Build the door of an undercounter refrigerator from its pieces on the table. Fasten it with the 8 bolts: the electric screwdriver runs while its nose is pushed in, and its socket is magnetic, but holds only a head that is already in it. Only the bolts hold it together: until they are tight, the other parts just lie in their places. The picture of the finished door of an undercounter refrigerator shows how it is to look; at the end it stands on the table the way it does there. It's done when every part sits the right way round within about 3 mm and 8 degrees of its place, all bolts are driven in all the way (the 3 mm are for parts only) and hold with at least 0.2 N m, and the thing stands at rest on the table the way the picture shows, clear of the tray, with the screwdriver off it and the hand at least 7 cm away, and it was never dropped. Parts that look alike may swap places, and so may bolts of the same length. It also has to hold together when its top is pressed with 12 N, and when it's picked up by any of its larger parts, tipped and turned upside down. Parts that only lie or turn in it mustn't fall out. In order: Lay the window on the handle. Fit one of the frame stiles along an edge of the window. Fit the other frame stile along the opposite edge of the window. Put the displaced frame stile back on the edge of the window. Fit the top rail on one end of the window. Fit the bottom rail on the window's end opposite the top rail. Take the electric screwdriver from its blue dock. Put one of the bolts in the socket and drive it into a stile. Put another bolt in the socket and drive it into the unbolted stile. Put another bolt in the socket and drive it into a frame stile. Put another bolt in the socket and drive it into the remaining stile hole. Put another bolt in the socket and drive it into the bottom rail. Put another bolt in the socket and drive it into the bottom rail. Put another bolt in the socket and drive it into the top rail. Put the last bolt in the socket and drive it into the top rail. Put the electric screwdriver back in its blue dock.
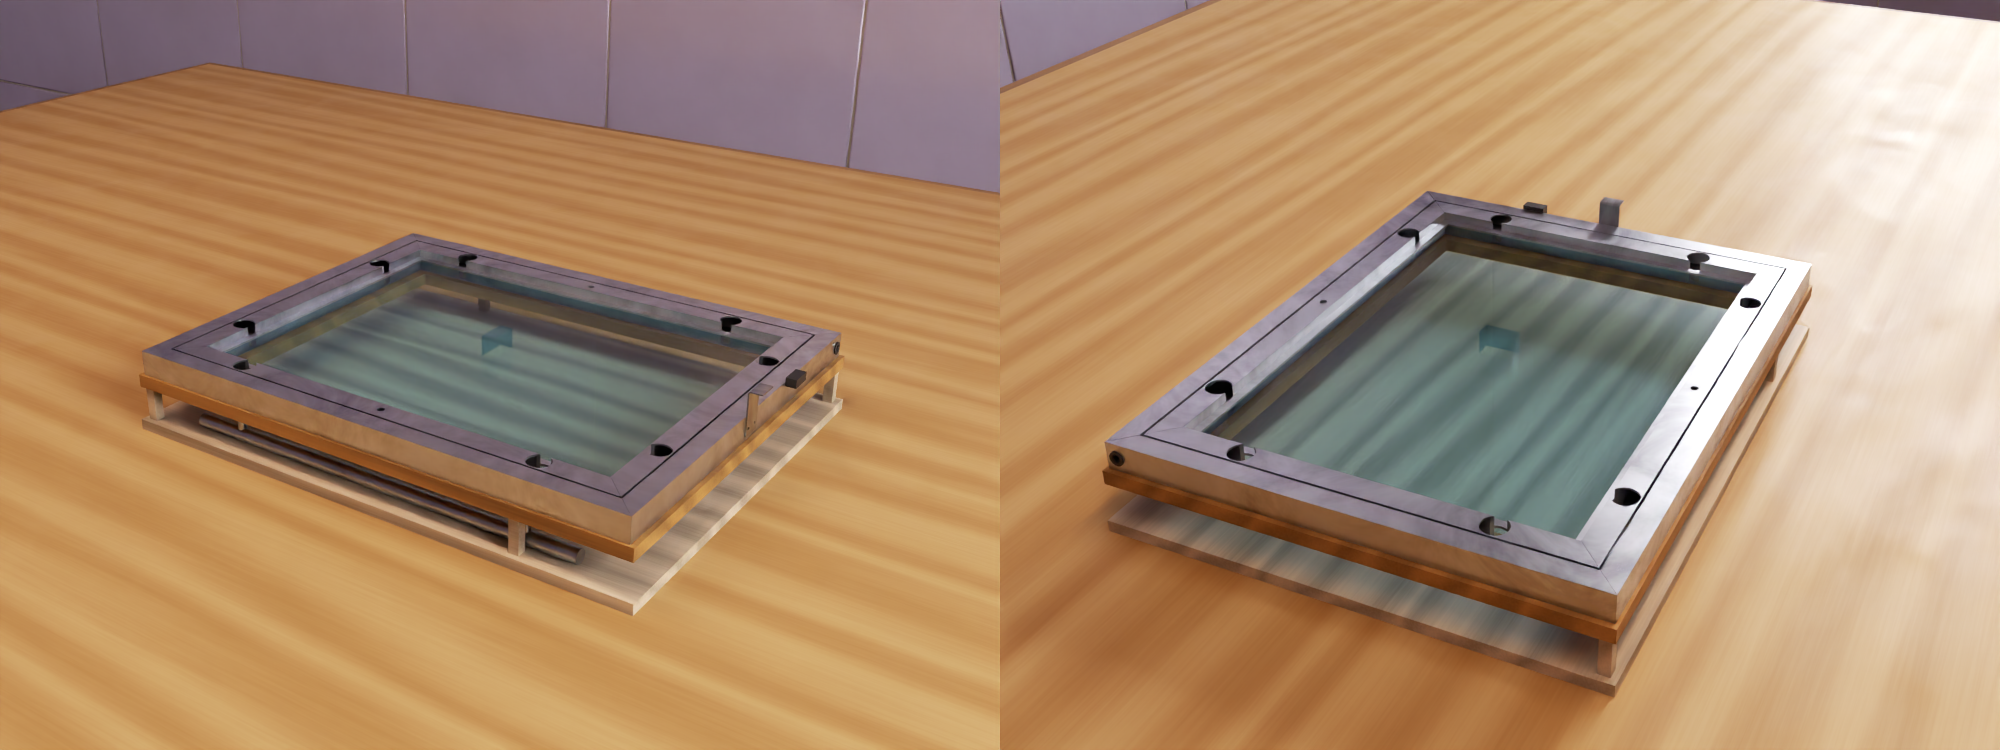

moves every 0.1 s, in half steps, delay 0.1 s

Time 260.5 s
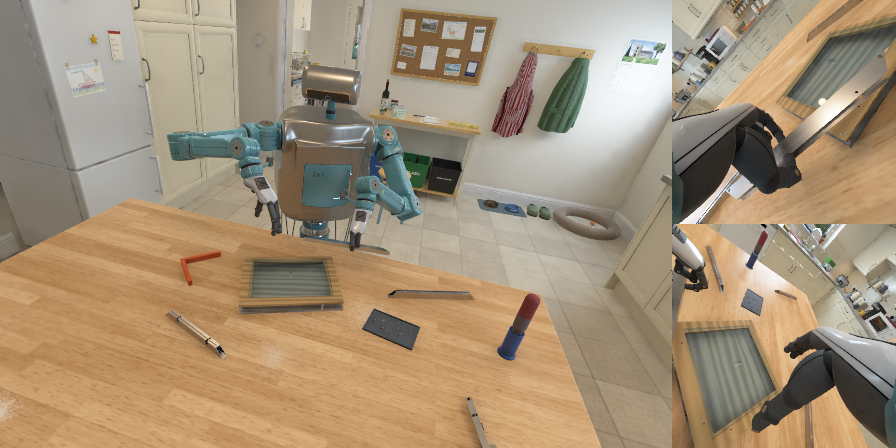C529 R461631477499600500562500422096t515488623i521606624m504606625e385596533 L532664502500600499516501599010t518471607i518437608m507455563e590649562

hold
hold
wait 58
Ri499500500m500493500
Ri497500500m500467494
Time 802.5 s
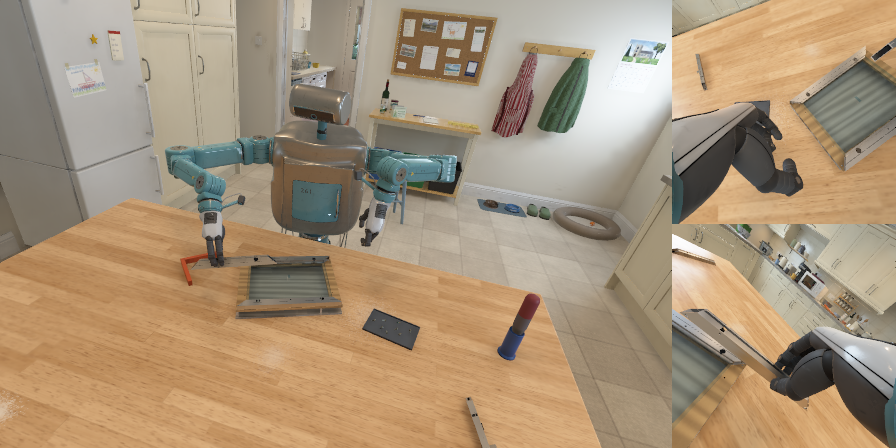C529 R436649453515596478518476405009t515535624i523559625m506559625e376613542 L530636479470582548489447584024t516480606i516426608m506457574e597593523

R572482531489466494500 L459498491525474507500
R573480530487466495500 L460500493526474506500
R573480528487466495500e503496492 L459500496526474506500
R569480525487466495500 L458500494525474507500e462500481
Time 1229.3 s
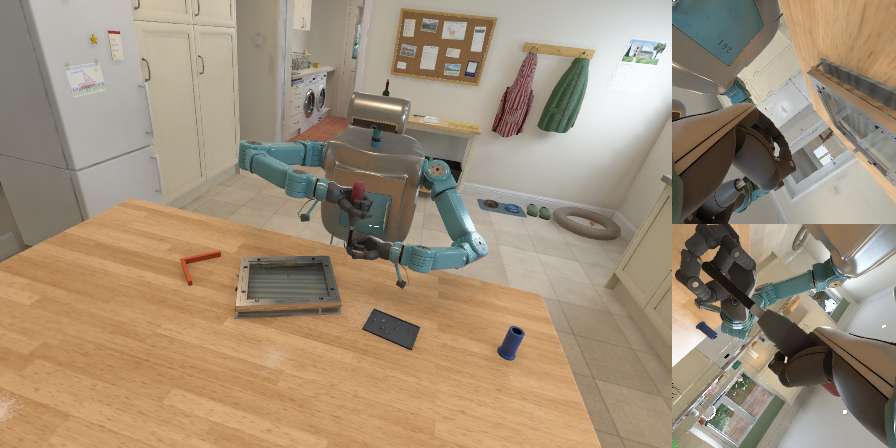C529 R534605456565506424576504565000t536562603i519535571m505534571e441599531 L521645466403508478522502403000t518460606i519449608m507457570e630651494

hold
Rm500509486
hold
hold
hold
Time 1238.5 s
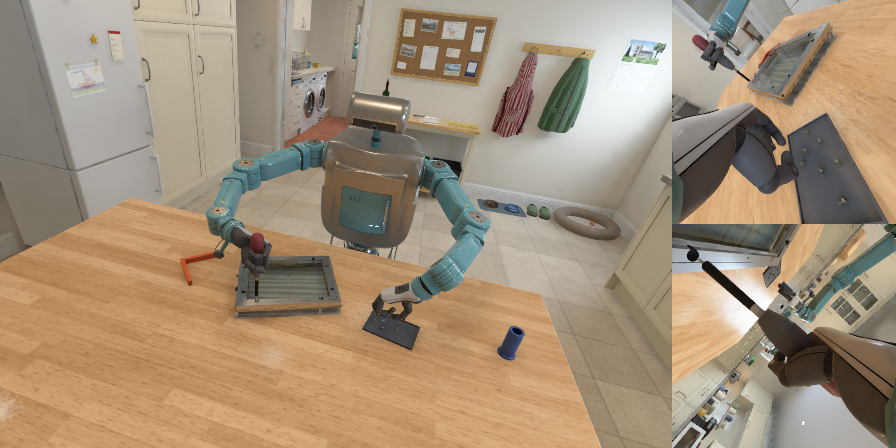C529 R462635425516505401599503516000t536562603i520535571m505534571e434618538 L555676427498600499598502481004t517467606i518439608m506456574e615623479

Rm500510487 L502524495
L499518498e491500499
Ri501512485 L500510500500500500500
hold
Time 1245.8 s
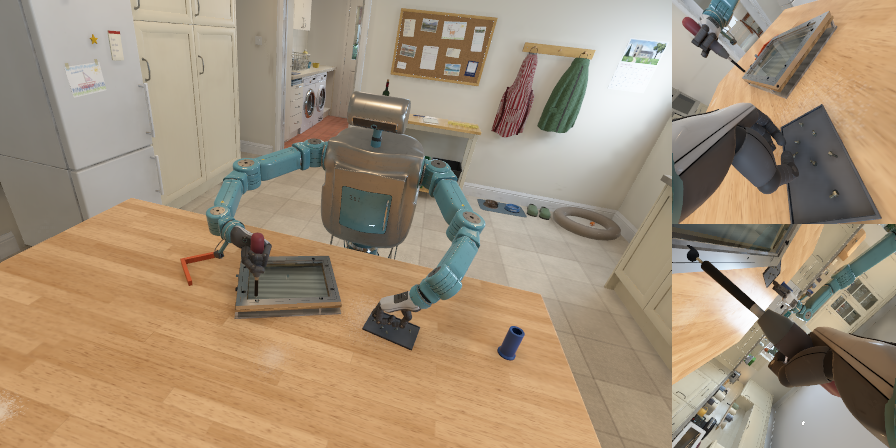C529 R462635425516505401599503516000t535562603i519535571m506534570e435618538 L555680426500600500598500482004t517467606i518439608m506456574e613624479

hold
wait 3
Rm499510487
hold
hold
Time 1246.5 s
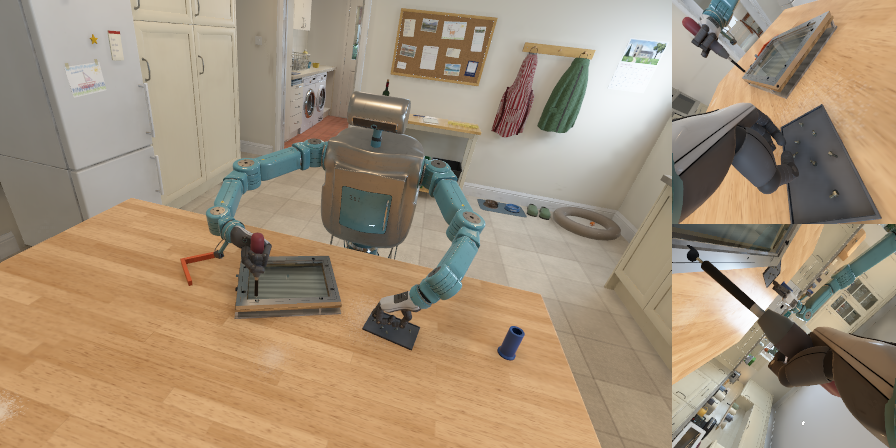C529 R462635425516505401599503516000t535562603i519535571m505534570e435618538 L555680426500600500598500482004t517467606i518439608m506456574e613624479

Ri503511485
hold
hold
R500502500499500498500 L500504500
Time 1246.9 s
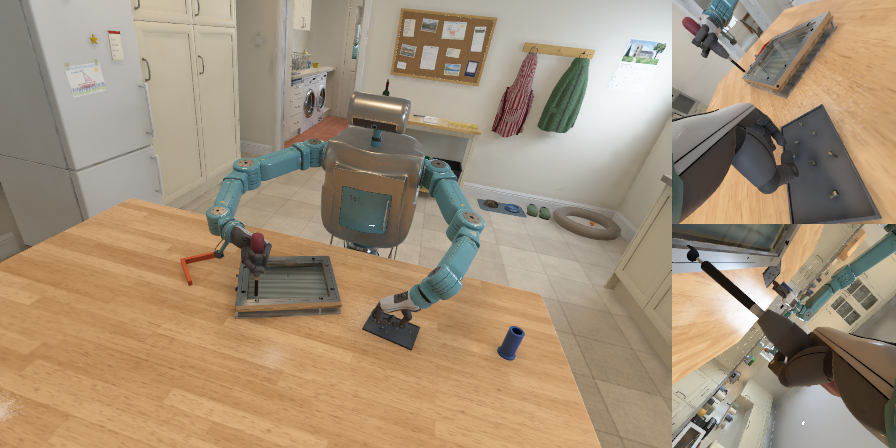C529 R462635425516505401599503516000t536562603i520535571m505534570e435618538 L555680426500600500598500482004t517467606i518439608m506456574e613624479

R500504500m500510487 L498510501500502500500
R501508497 L498516501
R501510497501500497500 L498520501500502500500
R500512500m501510487 L498524501
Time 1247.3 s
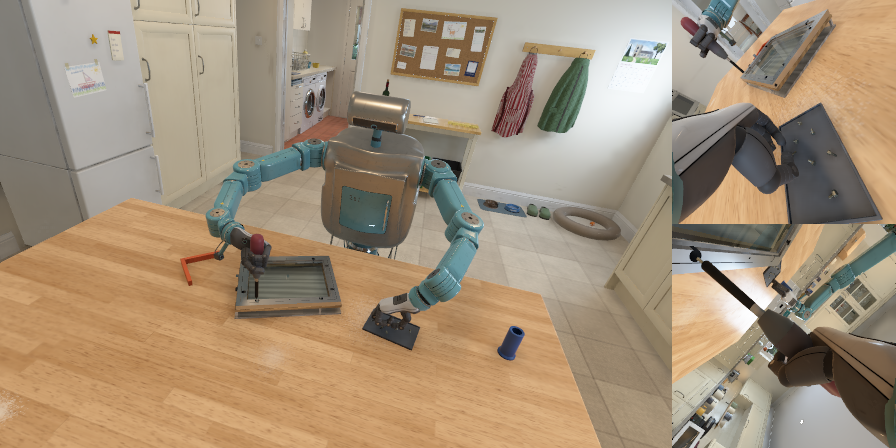C529 R462636425516504401599502516000t536562603i520535571m505534570e435620537 L555683426500600500598500481004t517467606i518439608m506456574e612625479

R498510501i502512485 L498522501
R500506500 L500518500
R503506501 L500512500500502500500
R501506502 L500508500
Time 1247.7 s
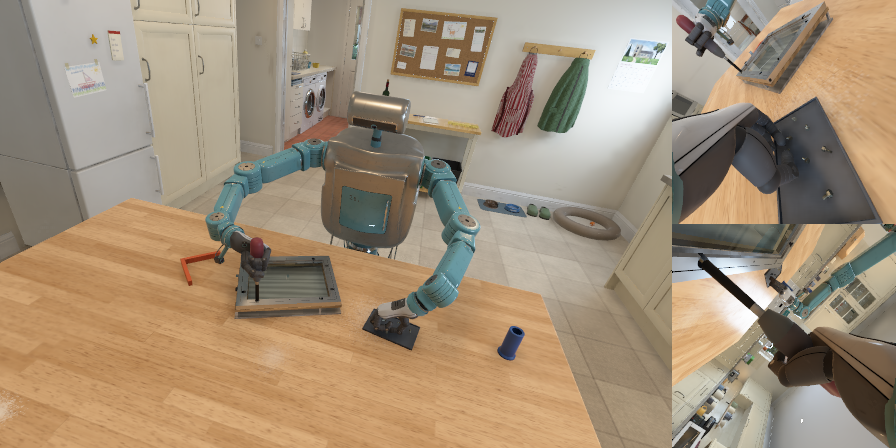C529 R462638425516503401599501516000t536562603i520535571m506534570e436621537 L555687426500600500598500481004t517467606i518439608m506456574e610627480

R498506501 Lt500496500i500504500
R500508500m500510487 Lt500495500
R502512499 L500502500i500505501
R500514500 Li500505500
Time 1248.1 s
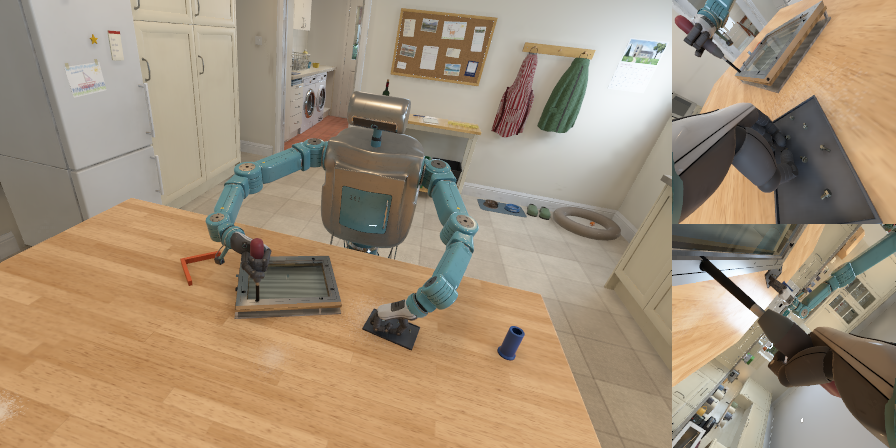C529 R462639425516504401599501516000t536562603i520535571m506534570e436622537 L555687427500600500598500480000t517463606i518443608m506456574e609627480

R500512500i501512485m499510487 Li500505500
Lt500499500i501505500
Lt500498500
Lt500496500
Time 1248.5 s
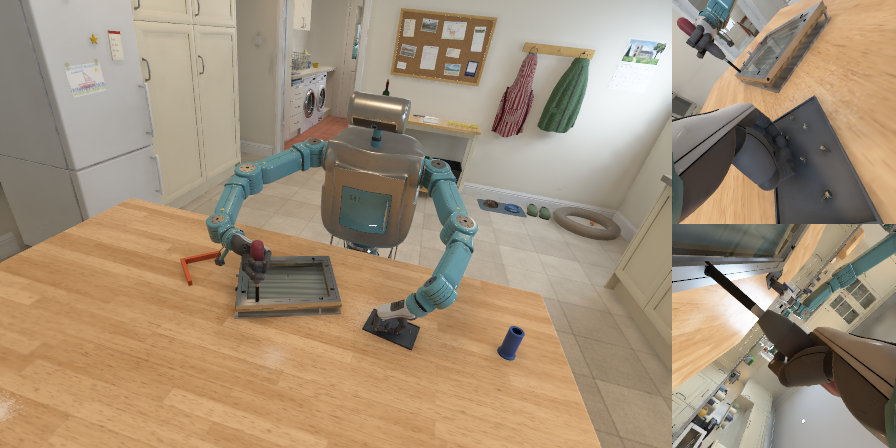C529 R462640425516504401599501516000t535562603i519535571m505534570e436622536 L555687427499600500598500480000t518461607i519447608m506456574e609627480

hold
Lt500499499i500502499
Ri502511485m501509487 Lt500497497i500504497m500500497
hold
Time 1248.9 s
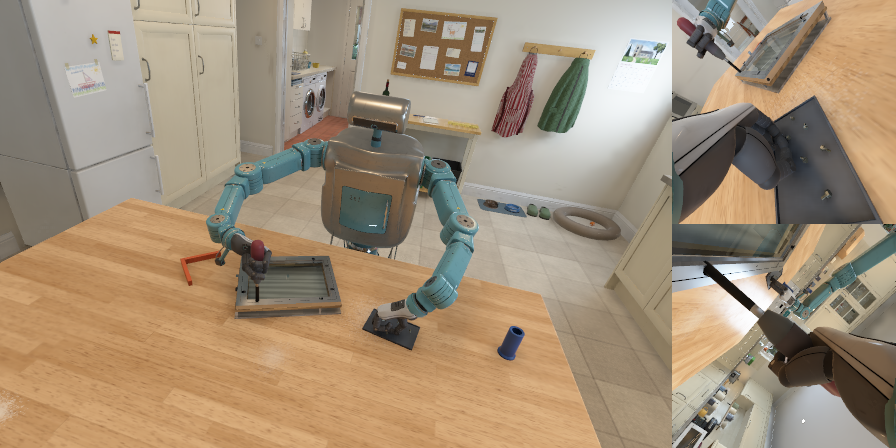C529 R462640425516504401599501516000t535562603i519535571m505534570e436622537 L555687427500600500598500480000t517461607i519448608m506456574e609627480

R499504498498500501500 Lt501496498i501504498m500500497
Ri503511485 Lm500500497
Lm500500497
Lm500500497
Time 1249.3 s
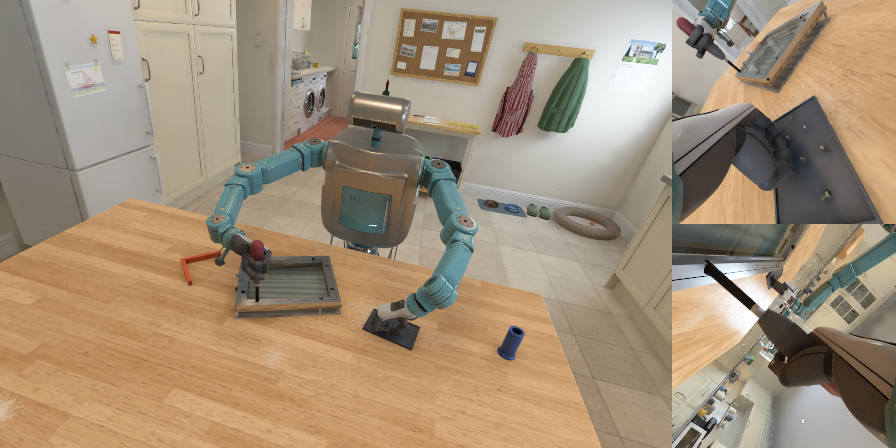C529 R462640425516504401599501516000t536562603i520535571m506534570e436622536 L555687427500600500598500480000t518461607i519448608m506456570e609627480

Lm500500497
L502500499t500497498m500500497
L502496499i500503499
L499488498t500498499m500499500
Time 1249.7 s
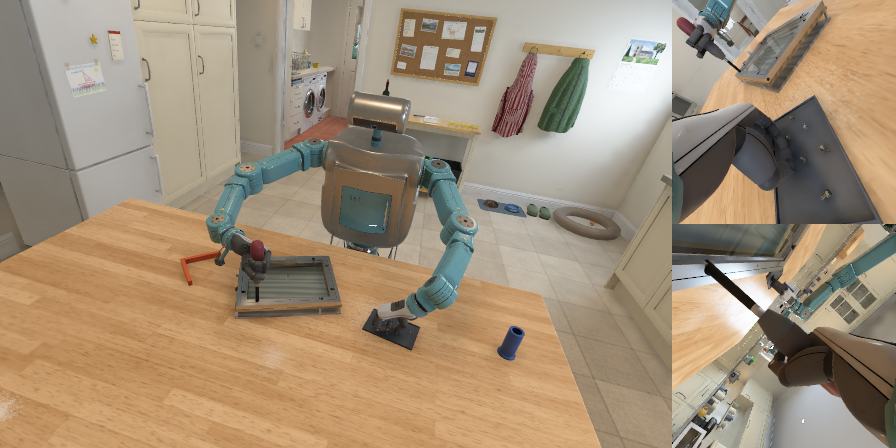C529 R462640425516504401599501516000t536562603i520535571m506534570e436622536 L555687427500600500598500480000t518461607i520448608m506456566e610627480

L497482499m500500501
L497484499m500500502
Ri502512485 L500488500m500501502
L500492500m500500502
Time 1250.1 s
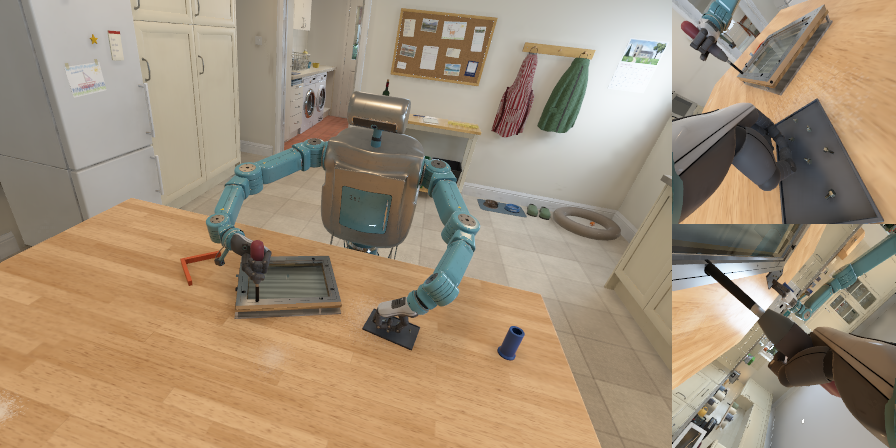C529 R462640425516504401599501516000t536562603i520535571m506534570e436622536 L555684426500600500598500480000t518461607i519448608m506456567e610626479

Lm500500502
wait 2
Rm500510487
Lm500500501
R500506500
R500510500
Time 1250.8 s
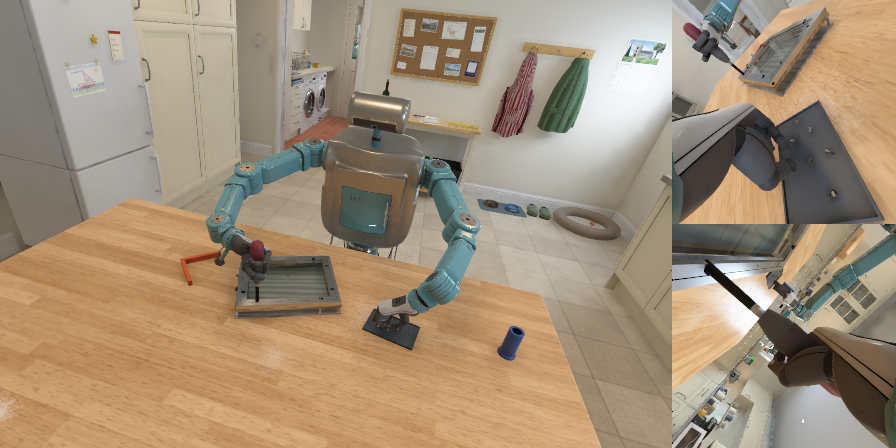C529 R462640425516504401599501516000t536562603i520535571m506534570e436622536 L555683426500600500598500480000t518461607i519448608m507456570e610625479

R500512500i501512485 Lt500499499
hold
R500512500
hold
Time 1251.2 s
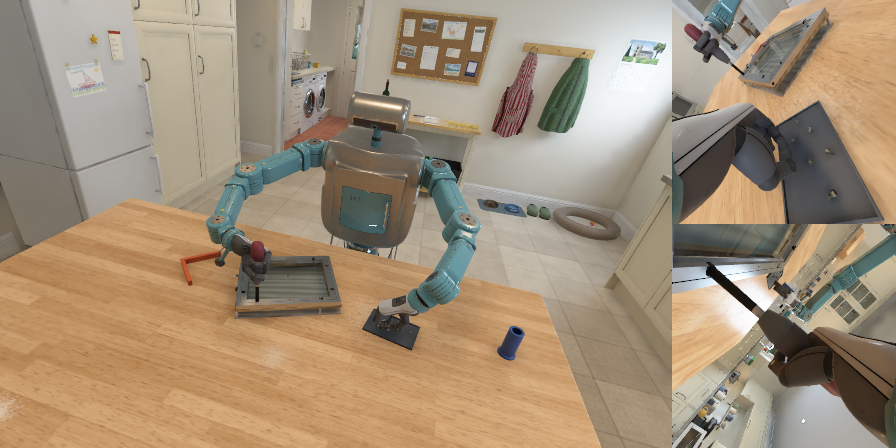C529 R462642425516504401599501516000t535562603i519535571m505534570e437623536 L555684426500600500598500480000t517461606i519448608m507456570e610626479

R498508501 Li500502499
R498510501
Ri502511485
R500510500
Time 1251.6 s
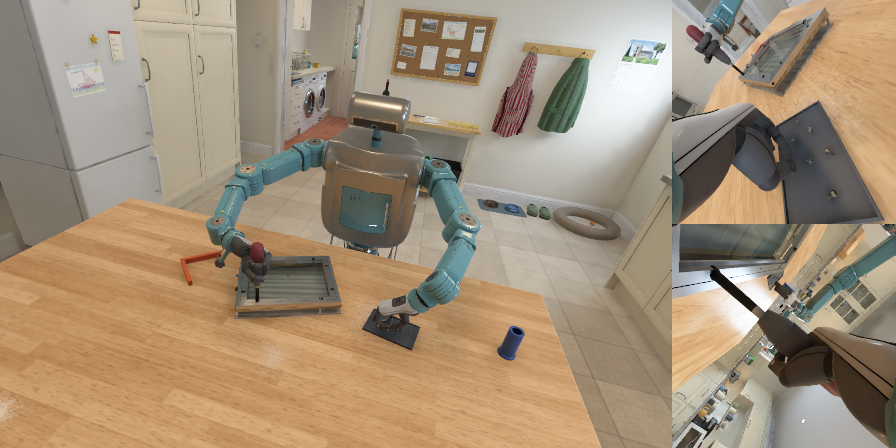C529 R462642425516504401599501516000t535562603i519535571m505534570e437623536 L555683426500600500598500480000t517461606i519449608m507456570e610625479

R500512500
hold
R500512500i503511485
R500512500
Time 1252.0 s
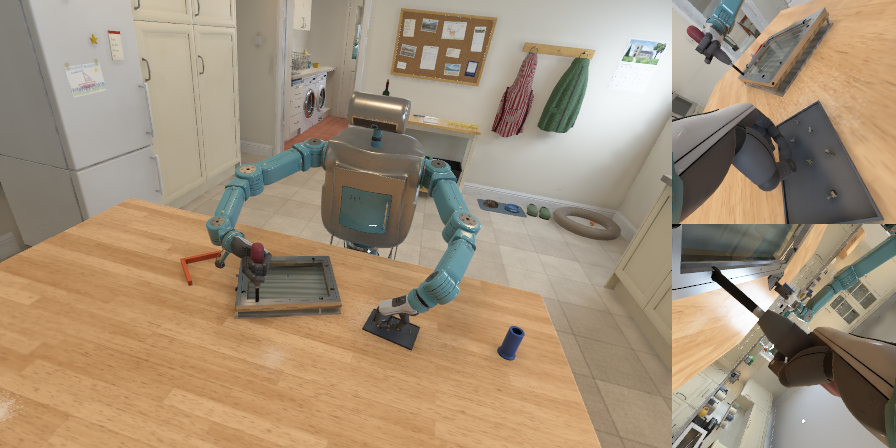C529 R462642425516504401599501516000t535562603i520535571m505534570e437623536 L555683426500600500598500480000t517461606i519449608m507456570e610626479

R500514500
hold
hold
R498514501
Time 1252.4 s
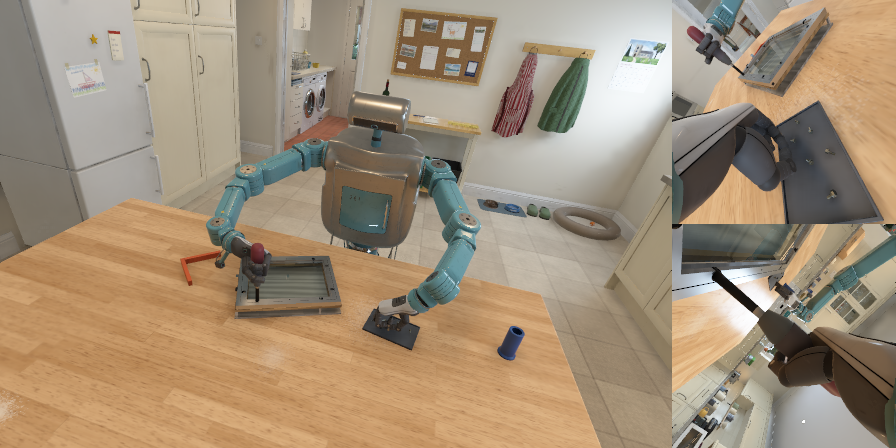C529 R462643425516504401599501516000t536562603i520535571m505534570e437623536 L555683426500600500598500480000t517461606i519449608m507456570e610626479

hold
hold
R500514500
hold
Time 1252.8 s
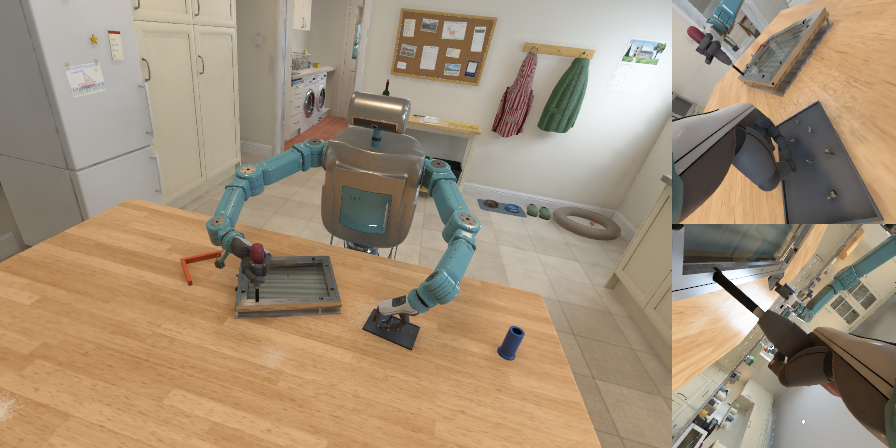C529 R462643425516504401599501516000t536562603i520535571m505534570e437623536 L555683426500600500598500480000t517461606i519449608m507456570e610626479

hold
hold
R498514501
hold
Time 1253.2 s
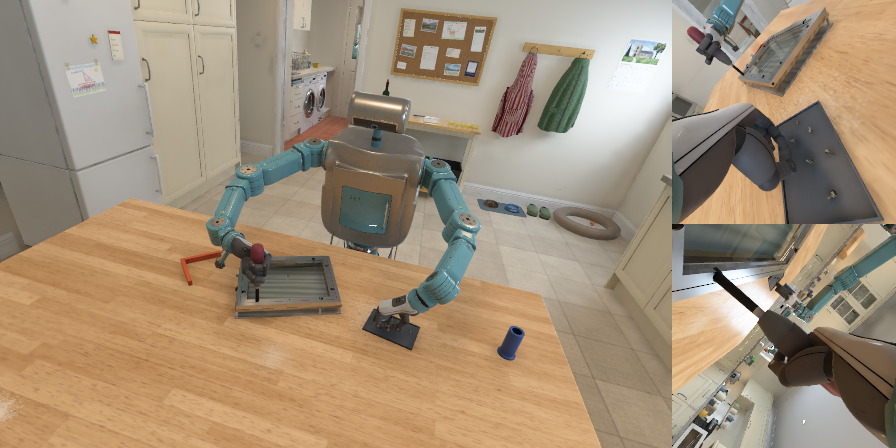C529 R462643425516504401599501516000t536562603i520535571m505534570e437623536 L555683426500600500598500480000t517461606i519449608m507456570e610626479

Ri502511485
hold
hold
R501514502
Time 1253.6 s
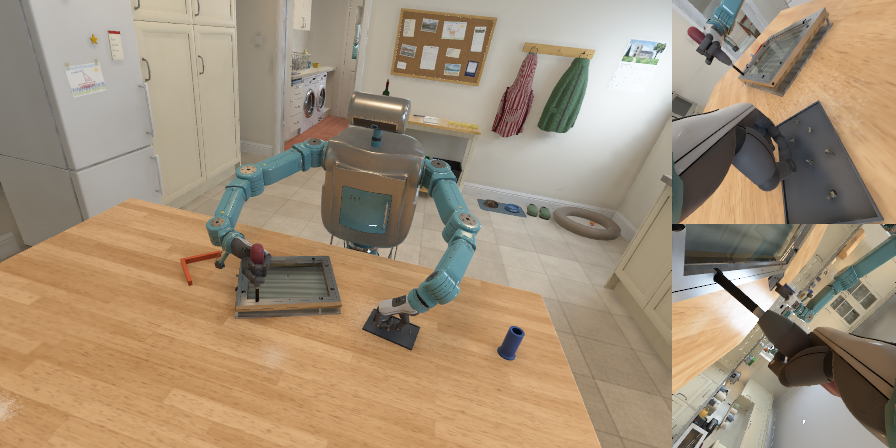C529 R462643425516504401599501516000t536562603i520535571m505534570e437624536 L555683426500600500598500480000t517461606i519449608m507456570e610626479

hold
R498514501
hold
hold
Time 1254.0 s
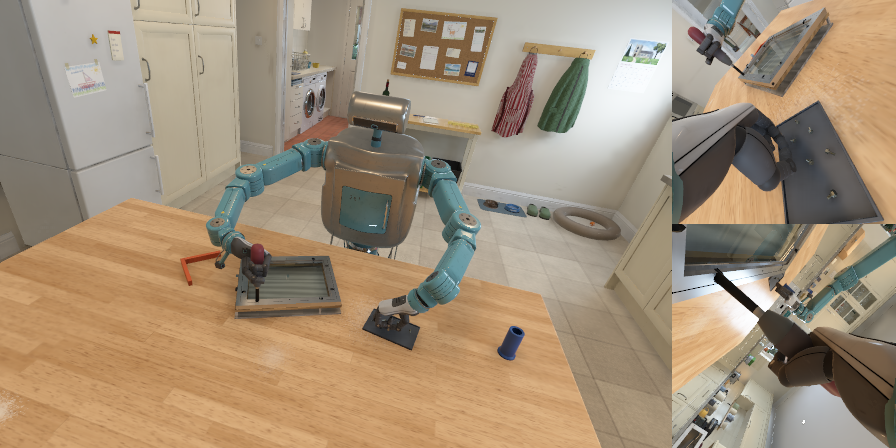C529 R462643425516504401599501516000t536562603i520535571m505534570e437624536 L555683426500600500598500480000t517461606i519449608m507456570e610625479

hold
R498516501
hold
hold
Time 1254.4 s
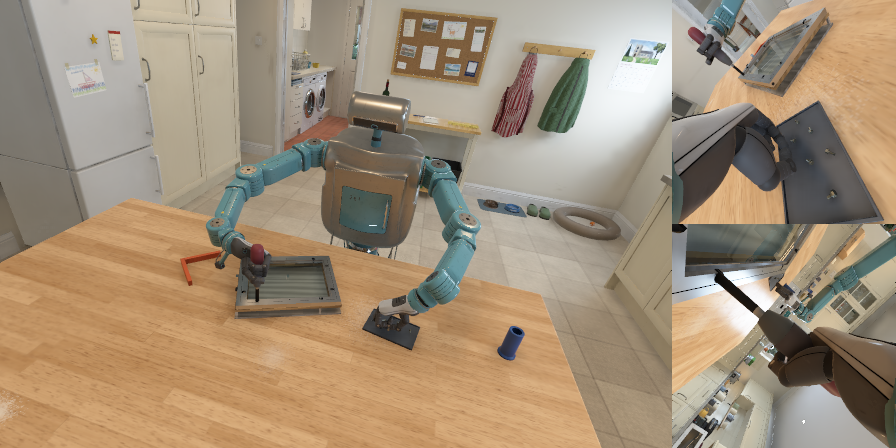C529 R462643425516504401599501516000t536562603i520535571m505535571e437624536 L555683426500600500598500480000t517461606i519449608m507456570e610625479

R500514500i502511484
hold
hold
R498516501
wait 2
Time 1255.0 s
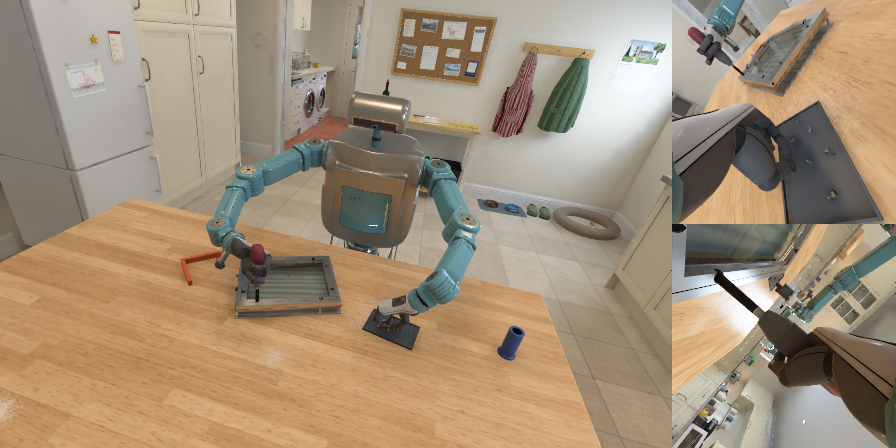C529 R462643425516505401599501516000t536562603i520535571m505534571e437624536 L555683426500600500598500480000t517461606i519449608m507456570e610625479

hold
hold
hold
Re519578510
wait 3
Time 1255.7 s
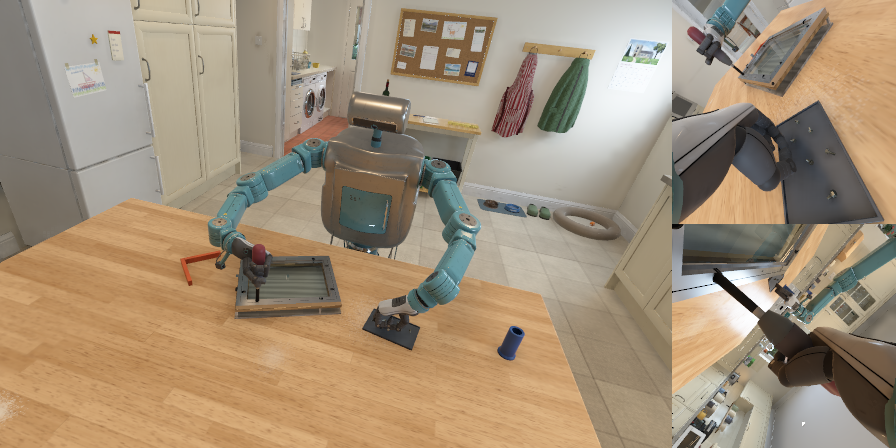C529 R462643425516505401599501516000t536562603i519535571m505534570e439632536 L555683427500600500598500480000t517461606i519449608m507456570e610626479

hold
hold
hold
hold
